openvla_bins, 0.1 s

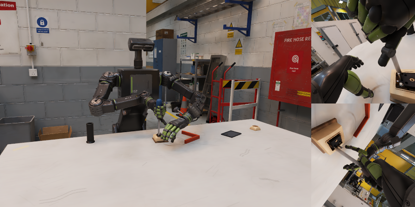R 11 76 1245, -12 41 -90, 98 18 -5, 0, tips 68 95 79, 21 33 78, 6 27 67, -11 24 62, -28 39 74. L 67 190 1227, -42 91 -5, 54 29 79, 85, tips 15 3 125, 21 -97 125, 4 -97 125, -12 -98 122, -28 -97 106. Base. Camera 468, 1 -98 -19

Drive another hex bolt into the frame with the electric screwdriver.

128 128 128 128 128 128 0 128 128 128 128 128 128 128 128 128 128 128 128 128 128 128 128 128 128 128 128 128 227 128 128 128 128 128 128 128 128 128 128 128 128 128 128 128 128 128 128
